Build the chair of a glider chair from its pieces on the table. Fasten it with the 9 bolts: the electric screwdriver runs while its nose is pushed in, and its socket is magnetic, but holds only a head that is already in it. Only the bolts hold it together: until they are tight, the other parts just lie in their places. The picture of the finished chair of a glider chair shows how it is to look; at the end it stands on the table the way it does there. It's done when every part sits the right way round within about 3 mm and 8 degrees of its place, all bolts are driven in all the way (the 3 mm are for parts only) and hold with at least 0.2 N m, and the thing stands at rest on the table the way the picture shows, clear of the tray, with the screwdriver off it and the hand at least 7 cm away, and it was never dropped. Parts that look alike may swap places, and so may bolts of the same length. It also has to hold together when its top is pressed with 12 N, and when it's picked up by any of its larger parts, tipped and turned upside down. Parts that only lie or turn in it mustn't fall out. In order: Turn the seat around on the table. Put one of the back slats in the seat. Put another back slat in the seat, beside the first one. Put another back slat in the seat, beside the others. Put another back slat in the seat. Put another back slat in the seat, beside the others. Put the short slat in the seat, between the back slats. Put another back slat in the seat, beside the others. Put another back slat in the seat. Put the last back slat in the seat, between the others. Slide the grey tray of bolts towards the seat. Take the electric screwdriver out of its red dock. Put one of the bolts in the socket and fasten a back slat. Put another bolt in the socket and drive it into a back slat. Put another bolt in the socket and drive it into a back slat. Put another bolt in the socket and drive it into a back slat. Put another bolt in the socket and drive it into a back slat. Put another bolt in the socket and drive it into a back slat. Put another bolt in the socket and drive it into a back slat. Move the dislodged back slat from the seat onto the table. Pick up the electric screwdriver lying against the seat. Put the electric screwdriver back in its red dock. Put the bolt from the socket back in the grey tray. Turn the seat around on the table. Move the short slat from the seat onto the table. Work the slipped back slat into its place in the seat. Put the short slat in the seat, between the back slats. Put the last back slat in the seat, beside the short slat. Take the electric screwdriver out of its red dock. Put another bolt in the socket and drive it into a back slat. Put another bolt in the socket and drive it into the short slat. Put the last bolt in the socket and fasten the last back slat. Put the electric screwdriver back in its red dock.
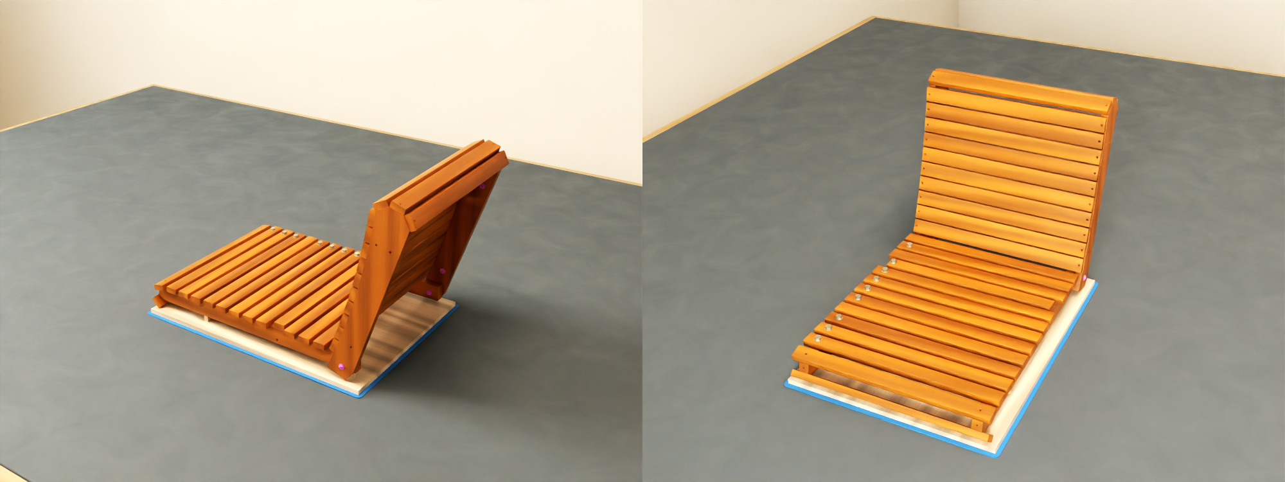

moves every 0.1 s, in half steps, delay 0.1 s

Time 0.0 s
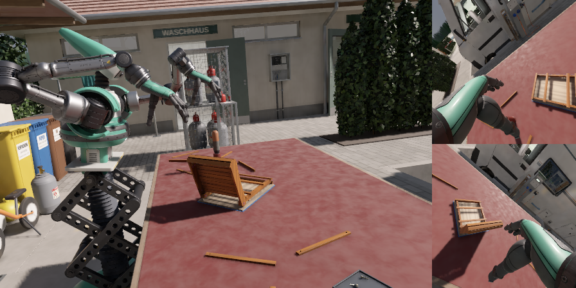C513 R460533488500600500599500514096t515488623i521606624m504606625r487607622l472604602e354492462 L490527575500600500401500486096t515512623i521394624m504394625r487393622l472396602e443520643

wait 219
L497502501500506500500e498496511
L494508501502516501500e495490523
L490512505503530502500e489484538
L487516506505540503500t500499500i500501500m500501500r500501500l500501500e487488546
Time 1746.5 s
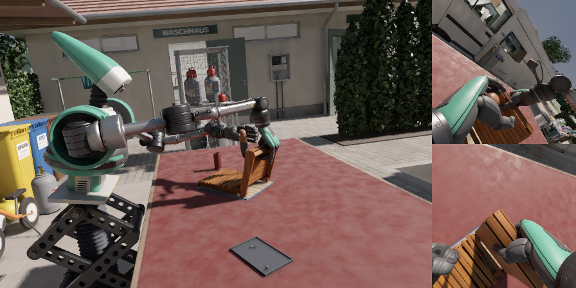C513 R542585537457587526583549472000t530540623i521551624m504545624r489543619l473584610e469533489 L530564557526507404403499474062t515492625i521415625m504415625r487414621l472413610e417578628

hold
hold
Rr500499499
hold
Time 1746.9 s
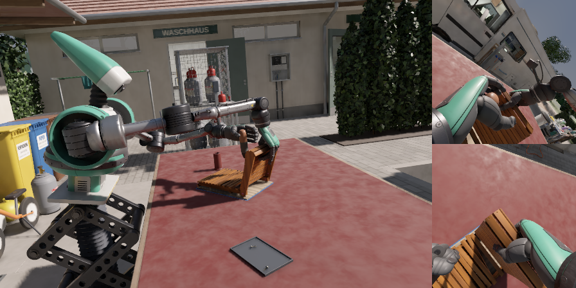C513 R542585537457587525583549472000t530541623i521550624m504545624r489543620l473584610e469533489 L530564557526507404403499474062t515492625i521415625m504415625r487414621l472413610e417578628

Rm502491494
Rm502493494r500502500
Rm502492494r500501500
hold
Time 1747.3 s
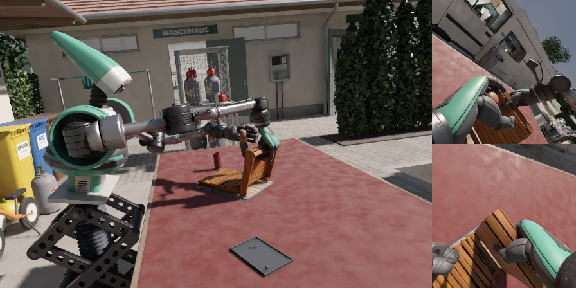C513 R542585537457587525582549472000t531541622i521550624m503545623r489543618l473584610e468533489 L530564557526507404403499474062t515492625i521415625m504415625r487414621l472413610e417578628

Rm502492496
Rt492539477 L498506499
L498518499503500499500
Rm502491495 L497534501
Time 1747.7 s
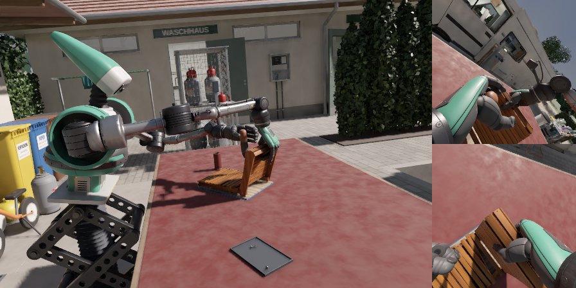C513 R542585537457587526583549472000t531541622i521550624m504545623r489544619l473584610e469533489 L530565557526507404403499474062t515492625i521415625m504415625r487414621l472413610e417579628

L499546502
Rm501493495r500502500 L501558503
Rm502491494r500500501 L502560501e490530479
L502560501
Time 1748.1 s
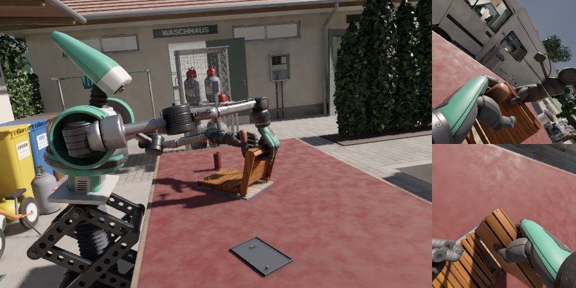C513 R542585537456586526582550472000t531541622i521550624m504546624r489544619l473584610e468533489 L530573557526508404403500474062t515492625i521415625m504415625r487414621l472412610e415583625

Rr499500500 L502560501
Rt492540476m501491495r500499499 L502558501
Rt492539477m501490495r500499499 L502544501
L502534501
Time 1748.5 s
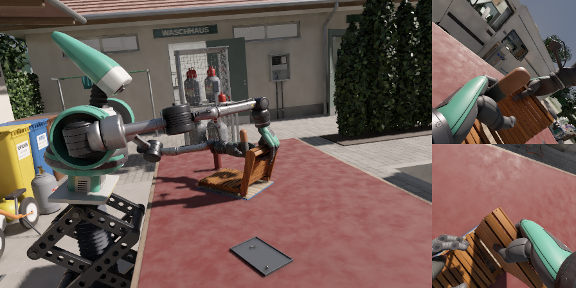C513 R542585538457586526582549472000t531541622i521550624m504545623r488544619l473584610e468533489 L530585558525508404403499474062t515492625i521415625m504415625r487414621l472412610e413589620

Rm502491495 L503532502
Rt493540476 L502528504
L502520501
L502514501
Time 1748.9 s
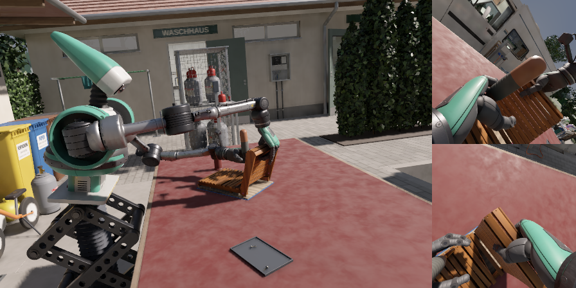C513 R543585538458587526583549472000t530540623i521550624m504545624r489543619l473584610e469533488 L531592558525508404403500474062t515492625i521415625m504415625r487414621l472412610e412593615

L500510500
L500510500
L500510500
L500508500
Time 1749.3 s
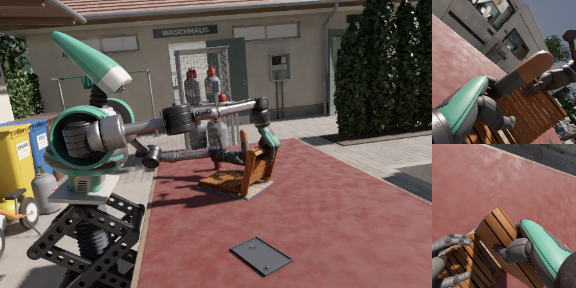C513 R543585538458587526583549473000t531541622i521550624m504545623r489543619l473584610e469533488 L531595558526508404403500474062t515492625i521415625m504415625r487414621l472412610e412594614

hold
hold
L500500500
hold
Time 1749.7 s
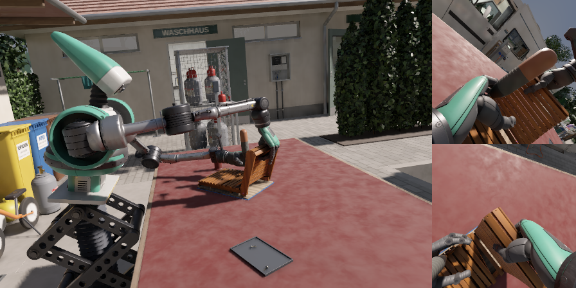C513 R542585538457587526583549472000t531541622i521550624m503545623r489543619l473584610e469533488 L531596558526508404403499474062t515492625i521415625m504415625r487414621l472412610e412595613

hold
hold
hold
hold
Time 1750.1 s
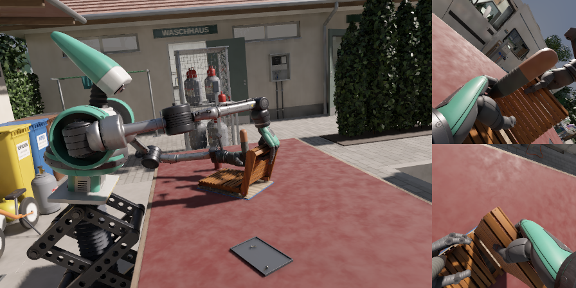C513 R542585538458587526583549473000t531541622i521550624m504545623r489543619l473584610e469533488 L531596558526508404403500474062t515492625i521415625m504415625r487414621l472412610e412595613

hold
hold
hold
hold
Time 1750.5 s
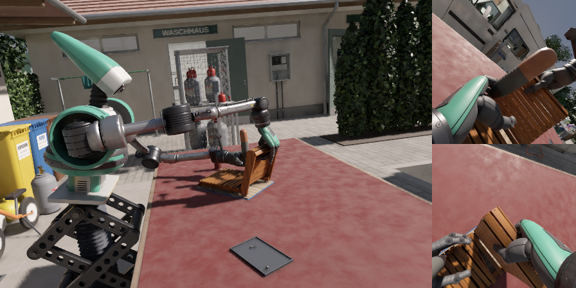C513 R542585538457587526583549472000t531541622i521550624m504545623r489543619l473584610e469533488 L531596558526508404403500474062t515492625i521415625m504415625r487414621l472412610e412595613

hold
hold
Rm502494495r500502501
Rm502491495r500500501
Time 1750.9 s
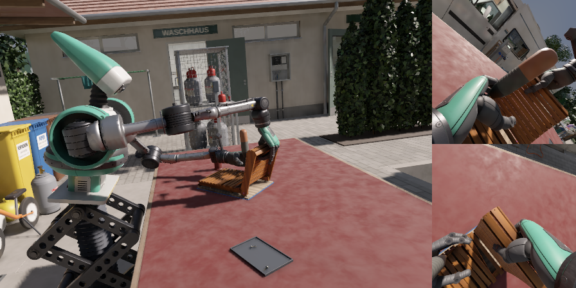C513 R542585538457587526583549472000t531541622i521550624m504545623r489543619l473584610e469533489 L531596558526508404403500474062t515492625i521415625m504415625r487414621l472412610e412595613

hold
Rm502492496r500499500
Rr500498499
Rm502491495
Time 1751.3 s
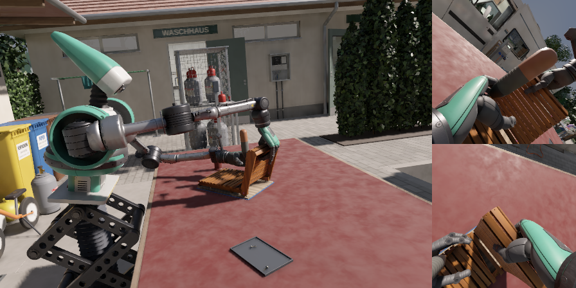C513 R542585538457587526583549472000t530541622i521550624m504545623r488543620l473584610e469533489 L531596558526508404403499474062t515492625i521415625m504415625r487414621l472412610e412595613

hold
Rm501491495
hold
hold
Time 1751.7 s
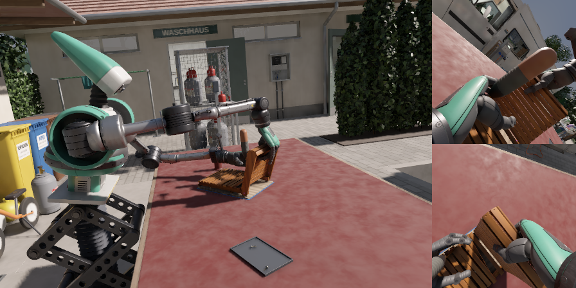C513 R543585538458587526583549472000t530540623i521550624m503545623r488542619l473584610e469533488 L531596558526508404403499474062t515492625i521415625m504415625r487414621l472412610e412595613

hold
hold
Rm501492494r500502500
Rm501490494r501500500
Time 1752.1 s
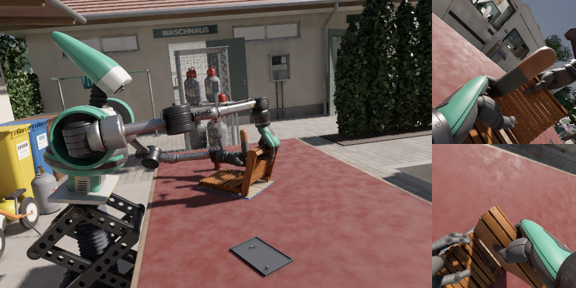C513 R542585537457586526582549472000t531540622i521550624m505546624r488542619l473584610e468533489 L531596558526508404403499474062t515492625i521415625m504415625r487414621l472412610e412595613

hold
hold
Rt492540476r500499499
Rr500499499
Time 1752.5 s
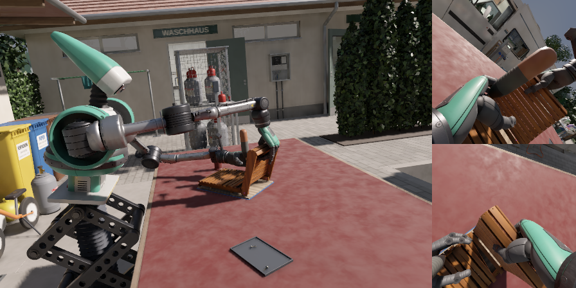C513 R542585538457586526582549472000t531540622i521549624m504545623r489544620l473584610e469533489 L531596558526508404403500474062t515492625i521415625m504415625r487414621l472412610e412595613

hold
Rm501492496
hold
Rm501491494
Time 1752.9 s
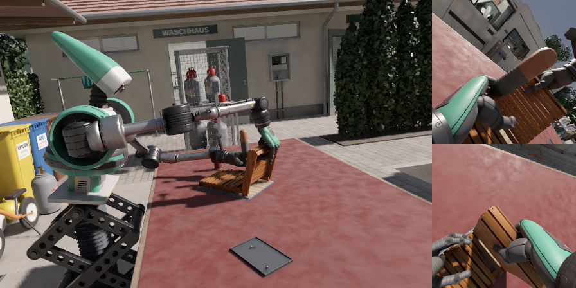C513 R543585538458587526583548472000t530540623i521550624m504545624r489543619l473584610e469533488 L531596558526508404403499474062t515492625i521415625m504415625r487414621l472412610e412595613

hold
hold
hold
hold
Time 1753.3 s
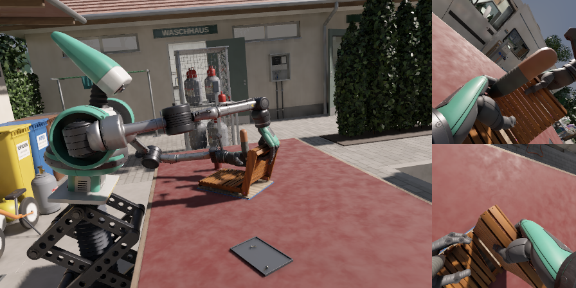C513 R542585538457586526582549472000t531540622i521550624m505546624r489543619l473584610e468533489 L531596558526508404403499474062t515492625i521415625m504415625r487414621l472412610e412595613

hold
hold
hold
Rm500491495
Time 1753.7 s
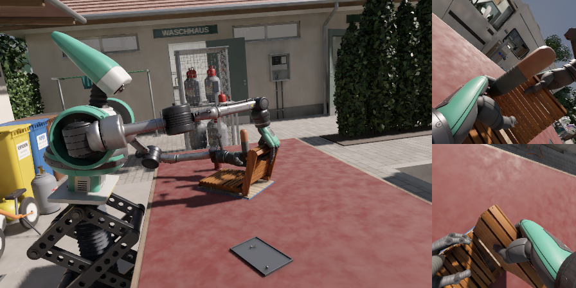C513 R543585538457587526583549472000t530540622i521550624m505546623r489543619l473584610e469533488 L531596558526508404403500474062t515492625i521415625m504415625r487414621l472412610e412595613

hold
Rm500490495
Rm500489494
Rm500490495
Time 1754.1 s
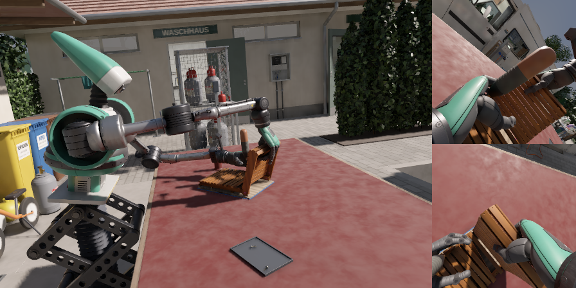C513 R543585538458587526583549472000t530540623i521550624m506546624r489543619l473584610e469533488 L531596558526508404403499474062t515492625i521415625m504415625r487414621l472412610e412595613

Rm500490494
hold
hold
hold
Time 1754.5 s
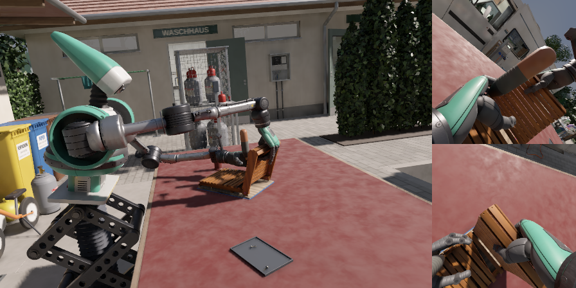C513 R543585538458587526583549472000t530540622i521550624m505546624r489543619l473584610e469533488 L531596558526508404403500474062t515492625i521415625m504415625r487414621l472412610e412595613

Rm500492494r500502500
Rm500490494r500501500
hold
Rm499492495r500502500
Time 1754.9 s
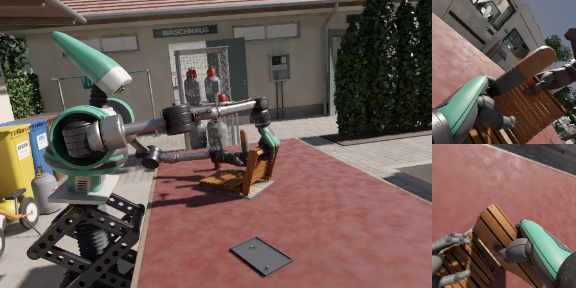C513 R542585538457587526583549472000t531541622i521550624m506547624r489544619l473584610e469533488 L531596558526508404403500474062t515492625i521415625m504415625r487414621l472412610e412595613

Rm500489494r500501500
hold
Rr500501501
Rm500489494
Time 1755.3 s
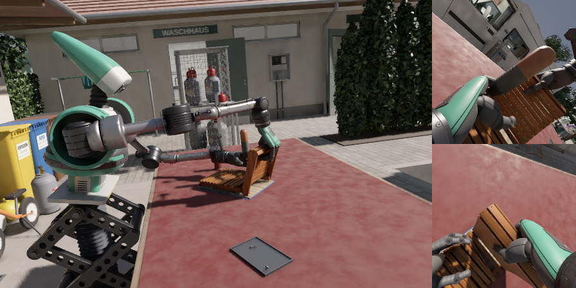C513 R543585538457587526583549472000t530541622i521550624m505547624r489545619l473584610e469533488 L531596558526508404403499474062t515492625i521415625m504415625r487414621l472412610e412595613

hold
Rr500499500
hold
Rm501492494
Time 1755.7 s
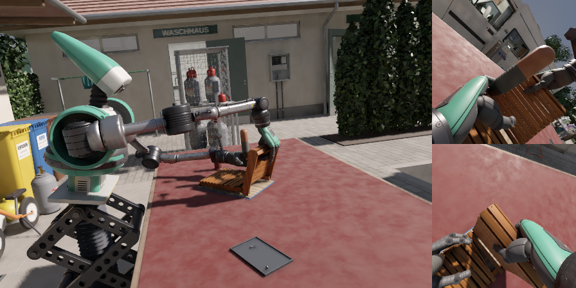C513 R543585538458587526583549472000t530540622i521551624m504546624r489546620l473584610e469533488 L531596558526508404403499474062t515492625i521415625m504415625r487414621l472412610e412595613

Rm501490494
hold
hold
Rr500499500
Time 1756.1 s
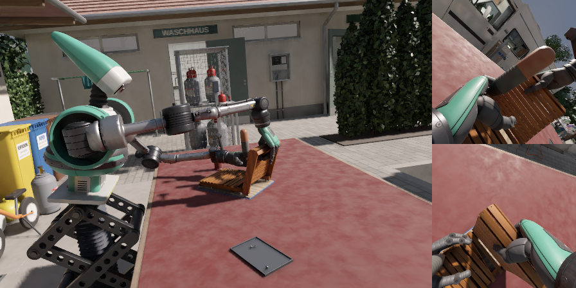C513 R543585538457587526583549472000t531541622i521550624m504546624r489545619l473584610e469533488 L531596558526508404403500474062t515492625i521415625m504415625r487414621l472412610e412595613

hold
hold
hold
hold
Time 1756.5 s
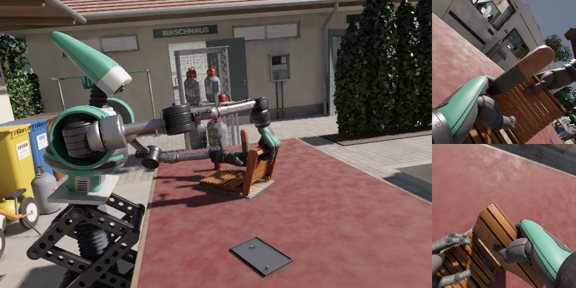C513 R543585538458587526583549472000t531541622i521550624m505546624r489544619l473584610e469533488 L531596558526508404403500474062t515492625i521415625m504415625r487414621l472412610e412595613

hold
hold
Rm501492494r500501500
Rm501490494r500499500
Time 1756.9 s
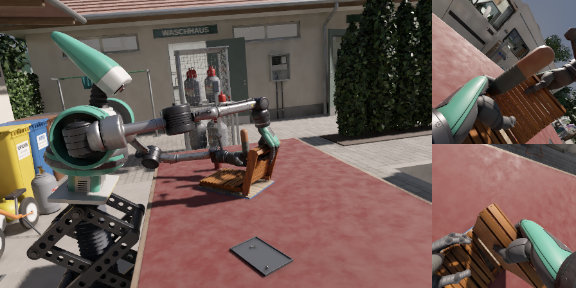C513 R542585537457587526582549472000t531541622i521550624m505546624r489544619l473584610e469533489 L531596558526508404403500474062t515492625i521415625m504415625r487414621l472412610e412595613

hold
Rm502491495
hold
hold
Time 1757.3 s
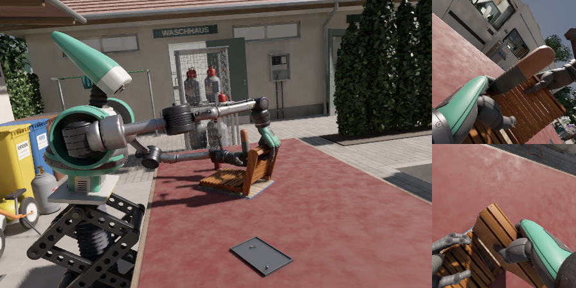C513 R543585538457587526583549472000t530540622i521550624m504545623r489543619l473584610e469533488 L531596558526508404403500474062t515492625i521415625m504415625r487414621l472412610e412595613

Rr500501500
Rr500499500
hold
Rr500499500
